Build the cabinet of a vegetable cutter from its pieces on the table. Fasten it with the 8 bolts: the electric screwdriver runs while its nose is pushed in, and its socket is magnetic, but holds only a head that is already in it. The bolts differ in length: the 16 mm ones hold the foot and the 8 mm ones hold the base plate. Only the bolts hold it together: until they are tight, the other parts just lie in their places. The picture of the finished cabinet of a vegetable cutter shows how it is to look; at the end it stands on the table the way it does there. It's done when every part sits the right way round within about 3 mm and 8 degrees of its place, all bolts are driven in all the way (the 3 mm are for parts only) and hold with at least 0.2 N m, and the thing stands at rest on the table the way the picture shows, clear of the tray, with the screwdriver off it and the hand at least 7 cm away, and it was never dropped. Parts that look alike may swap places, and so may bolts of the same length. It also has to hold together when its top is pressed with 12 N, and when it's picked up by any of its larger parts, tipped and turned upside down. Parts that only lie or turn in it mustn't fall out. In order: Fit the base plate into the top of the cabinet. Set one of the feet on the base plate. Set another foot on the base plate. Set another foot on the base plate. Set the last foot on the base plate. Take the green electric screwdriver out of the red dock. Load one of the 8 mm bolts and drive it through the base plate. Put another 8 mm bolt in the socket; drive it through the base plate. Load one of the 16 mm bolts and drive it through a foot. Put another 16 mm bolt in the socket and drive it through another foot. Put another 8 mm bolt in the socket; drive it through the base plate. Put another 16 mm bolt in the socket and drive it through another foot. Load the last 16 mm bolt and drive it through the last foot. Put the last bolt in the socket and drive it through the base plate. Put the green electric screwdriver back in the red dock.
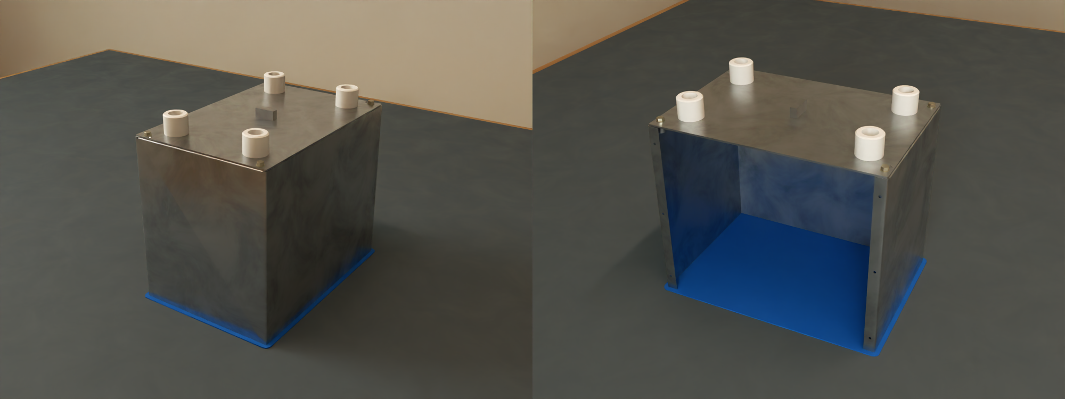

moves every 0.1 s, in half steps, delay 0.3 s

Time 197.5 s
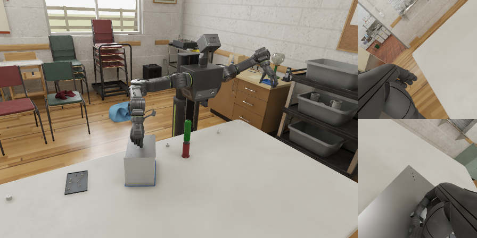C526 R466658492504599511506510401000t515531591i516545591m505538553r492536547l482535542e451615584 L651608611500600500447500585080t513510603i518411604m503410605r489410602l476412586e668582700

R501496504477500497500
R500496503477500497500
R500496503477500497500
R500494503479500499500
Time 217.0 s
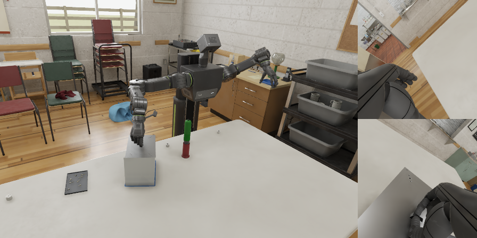C526 R466657492503600501501501400000t514531590i516545592m505538553r492536547l482535542e448617588 L651608611500600500447500585080t513510603i518411604m503410605r489410602l476412586e668582700

R500498503479500499500
R500498503480500497500i503487490
R500496503480500497500
R500496503483500497500
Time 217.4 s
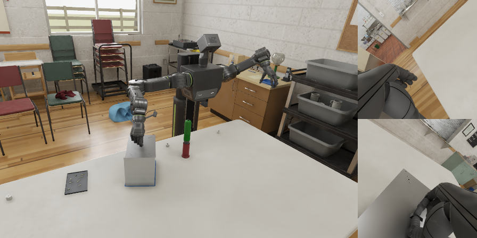C526 R466657491504600495501495400000t514531590i516545592m505538553r492536547l482535542e447618590 L651608611500600500447500585080t513510603i518411604m503410605r489410602l476412586e668582700

R501496501483500497500
R501494501484500499500
R501494501487500499500
R501494501490500499500t503516490i503486490
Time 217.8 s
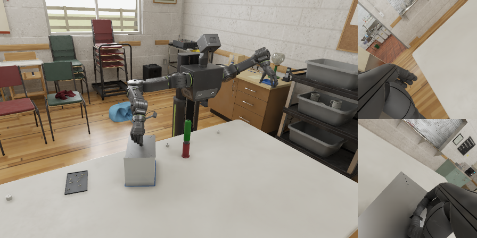C526 R466657491505598483501483402000t515531590i516545592m505538553r492536547l482535542e444619594 L651608611500600500447500585080t513510603i518411604m503410605r489410602l476412586e668582700

R500496503503500500500
hold
hold
hold
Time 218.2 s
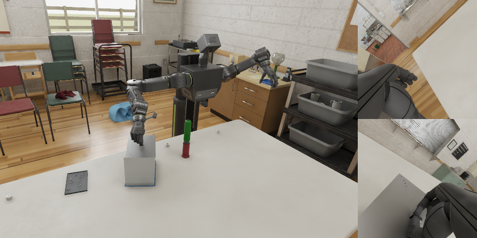C526 R466657491506597476500476403000t515531590i516545592m505538553r492536547l482535542e443620597 L651608611500600500447500585080t513510603i518411604m503410605r489410602l476412586e668582700

hold
Ri503486489
hold
hold
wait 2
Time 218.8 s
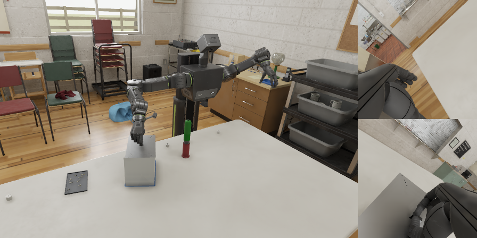C526 R466657491505598479500479402000t515531590i516545592m505538553r492536547l482535542e443620596 L651608611500600500447500585080t513510603i518411604m503410605r489410602l476412586e668582700

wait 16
R501496501
R501496501503500500500
R501498501504500501500
R501498501507500501500
R501500501503500500500
R501498501497500500500
R503498503490500499500
R503496503487500499500
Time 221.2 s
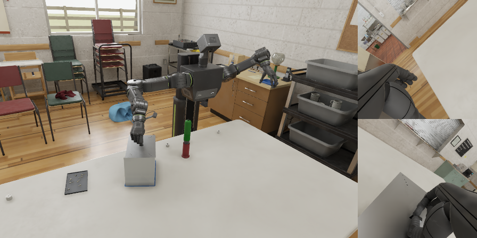C526 R466657491505598482500482402000t515531590i516545592m505538553r492536547l482535542e444619595 L651608611500600500447500585080t513510603i518411604m503410605r489410602l476412586e668582700

R503496503487500499500
hold
R501496501494500500500
hold
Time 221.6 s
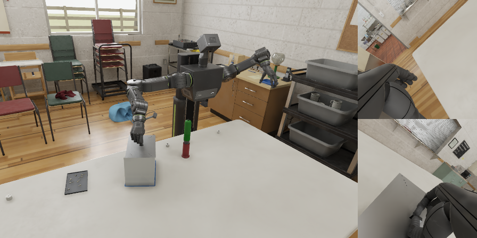C526 R466657491506597478500477403000t515531590i516545592m505538553r492536547l482535542e443620596 L651608611500600500447500585080t513510603i518411604m503410605r489410602l476412586e668582700

hold
hold
hold
hold
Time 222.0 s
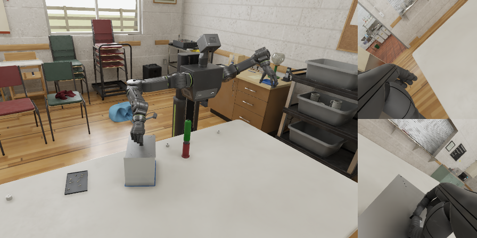C526 R466657491506597475500475403000t515531590i516545592m505538553r492536547l482535542e443620597 L651608611500600500447500585080t513510603i518411604m503410605r489410602l476412586e668582700

hold
hold
hold
hold
hold
hold
Rt503515491
hold
hold
hold
Ri503486488
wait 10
R504496501503500500500
R504496501506500500500
R503498500510500501500
R503500500513500501500
hold
hold
R503496503494500500500
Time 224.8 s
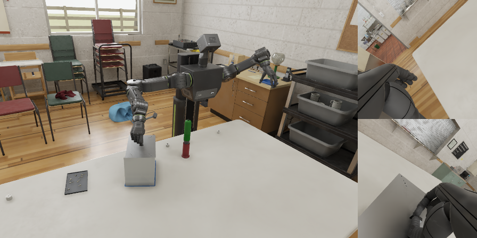C526 R466657491505597478500478402000t515530590i516545592m505538553r492536547l482535542e443620596 L651608611500600500447500585080t513510603i518411604m503410605r489410602l476412586e668582700

hold
hold
hold
hold
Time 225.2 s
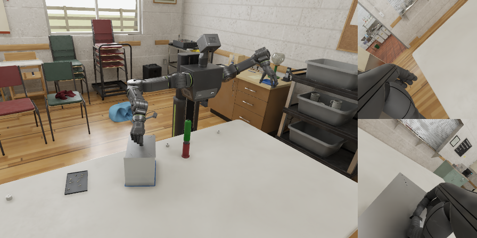C526 R466657491505598480500480402000t515530590i516545591m505538553r492536547l482535542e444619595 L651609611500600500447500585080t513510603i518411604m503410605r489410602l476412586e668582699

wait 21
R503498500503500500500
hold
R501498501506500500500
R501496501503500500500
R501496501496500499500
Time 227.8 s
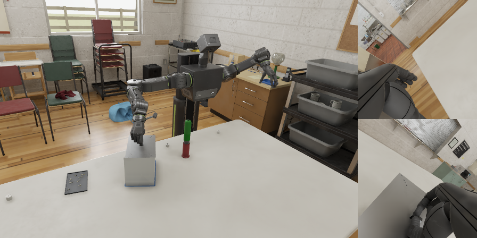C526 R466657491505598479500479402000t515530590i516545591m505538553r492536547l482535542e443619596 L651608611500600500447500585080t513510603i518411604m503410605r489410602l476412586e668582700

R501494501490500499500
R501492501486500500500
R501492501487500499500
hold
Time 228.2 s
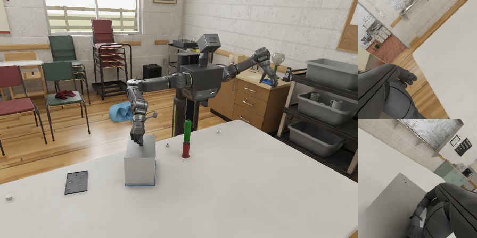C526 R466657491506598481500481402000t515530590i516545591m505538553r492536547l482535542e444619595 L651608611500600500447500585080t513510603i518411604m503410605r489410602l476412586e668582700

R500496503500500500500
hold
hold
hold
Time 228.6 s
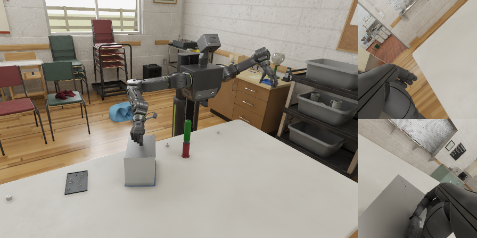C526 R466657491506596474499474403000t515530591i516545591m505538553r492536547l482535542e443620597 L651608611500600500447500585080t513510603i518411604m503410605r489410602l476412586e668582700

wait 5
R501496501501500501500
R501496501503500500500
R500496503507500501500
R500496503511502500500
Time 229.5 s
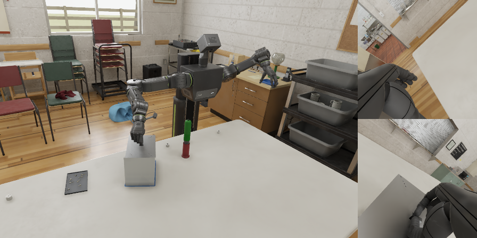C526 R466657491506597476499476403000t515530591i516545591m505538553r492536547l482535542e443620597 L651608611500600500447500585080t513510603i518411604m503410605r489410602l476412586e668582700

R500496503513502501500
R500496503516502501500
R500496503516502501500
R500496503516502501500
